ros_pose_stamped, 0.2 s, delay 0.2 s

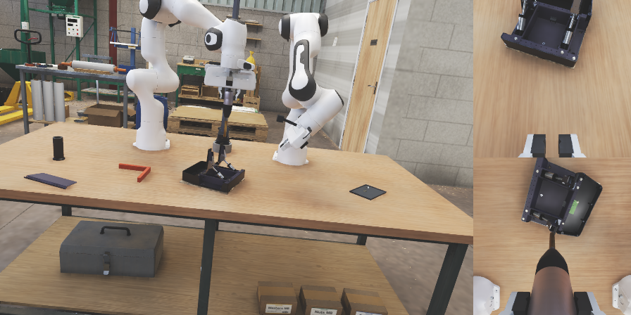R 398 17 343, 2 -1 -100, -1 -100 1, 36. L 450 253 177, -1 -64 -77, -100 2 0, 11. Camera 1781 46 527, -95 2 -30, -1 99 10
right_pose: {position: {x: 0.3979, y: 0.0170, z: 0.3431}, orientation: {x: 1.000, y: -0.006, z: 0.008, w: 0.003}}
right_gripper: {position: 0.0365}
left_pose: {position: {x: 0.4505, y: 0.2525, z: 0.1770}, orientation: {x: 0.657, y: -0.673, z: 0.237, w: 0.243}}
left_gripper: {position: 0.0106}

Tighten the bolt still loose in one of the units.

right_pose: {position: {x: 0.4164, y: 0.0673, z: 0.2879}, orientation: {x: 1.000, y: -0.005, z: 0.009, w: 0.002}}
right_gripper: {position: 0.0272}
left_pose: {position: {x: 0.4505, y: 0.2526, z: 0.1769}, orientation: {x: 0.657, y: -0.672, z: 0.238, w: 0.243}}
